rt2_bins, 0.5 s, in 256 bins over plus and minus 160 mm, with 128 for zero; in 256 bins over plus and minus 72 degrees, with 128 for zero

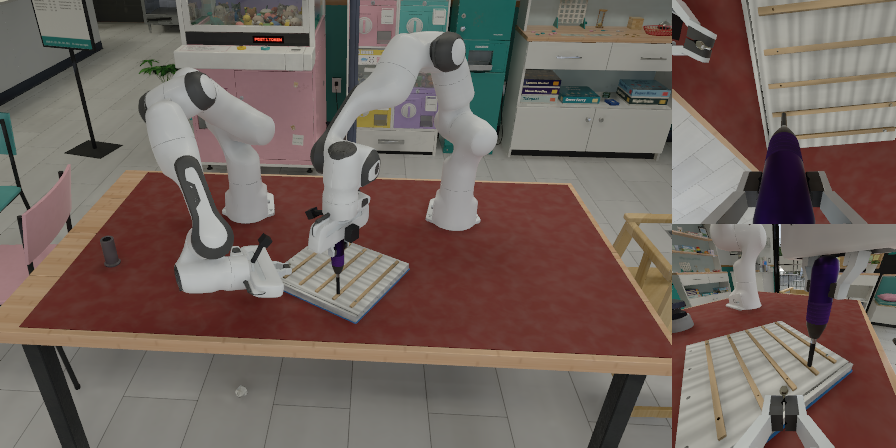R 535 -150 109, -42 89 -16, 91 42 0, 2. L 531 -9 182, -3 -3 -100, -81 59 1, 35. Camera 1731 66 973, -86 -6 -51, -7 100 0

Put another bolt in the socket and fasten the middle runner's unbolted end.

0 128 128 128 128 128 128 255 130 99 186 128 128 128 174
